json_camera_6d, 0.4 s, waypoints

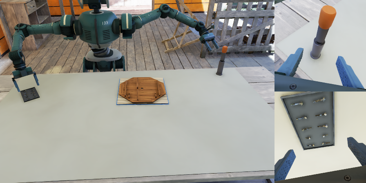R -711 -31 1377, 23 93 30, 78 -36 51, 108. L 575 -324 1586, 44 87 -23, -84 31 -44, 69. Base. Camera 793, -1 -83 -55
{"right": {"position": [-0.711, -0.031, 1.377], "rotation": [-0.583, -0.117, 0.804, 0.780, -0.356, 0.514], "gripper": 0.108}, "left": {"position": [0.575, -0.324, 1.586], "rotation": [0.313, -0.389, -0.866, -0.842, 0.308, -0.442], "gripper": 0.069}, "base": [0.000, 0.000, 0.000]}

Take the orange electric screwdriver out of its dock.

{"right": {"position": [-0.711, -0.031, 1.377], "rotation": [-0.583, -0.117, 0.804, 0.780, -0.356, 0.514], "gripper": 0.108}, "left": {"position": [0.617, -0.258, 1.560], "rotation": [0.313, -0.389, -0.866, -0.843, 0.307, -0.442], "gripper": 0.050}, "base": [0.000, 0.000, 0.000]}
